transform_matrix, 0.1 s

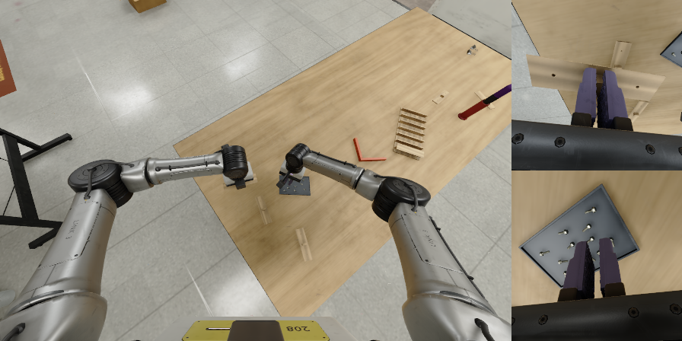R 480 -150 827, -22 5 -97, 44 90 -5, 10. L 428 60 964, 0 0 -100, 27 -96 0, 7. Base. Head 0 69. Camera 216 0 1611, 37 0 -93, 0 -100 0
right matrix: -0.870 0.441 -0.222 0.480 0.441 0.896 0.054 -0.150 0.222 -0.051 -0.974 0.827; gripper: 0.010
left matrix: 0.964 0.265 -0.005 0.428 0.265 -0.964 -0.003 0.060 -0.005 0.002 -1.000 0.964; gripper: 0.007
base: 0.000 0.000 0.000
head: 0.000 1.196

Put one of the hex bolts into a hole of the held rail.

right matrix: -0.934 0.270 -0.232 0.489 0.263 0.963 0.063 -0.141 0.241 -0.002 -0.971 0.812
left matrix: 0.964 0.267 -0.005 0.428 0.267 -0.964 -0.004 0.060 -0.005 0.002 -1.000 0.964; gripper: 0.000
